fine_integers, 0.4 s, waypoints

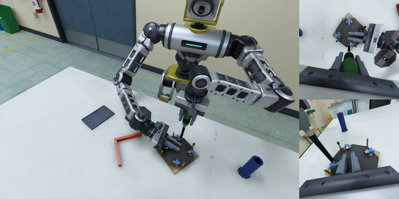R 465 44 40, 5 92 -38, 100 -6 -1, 13. L 415 50 170, 1 0 -100, -17 -99 0, 36. Base. Camera 856 24 658, -70 -21 -68, -32 95 4
46467,4358,4031,-15443,-14484,-10272,1341,41496,5030,17005,31281,-2702,176,3639,0,0,0

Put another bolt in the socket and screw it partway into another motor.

46452,4333,4016,-15446,-14504,-10266,1341,41611,5143,16763,31281,-2700,181,2650,0,-8,-2
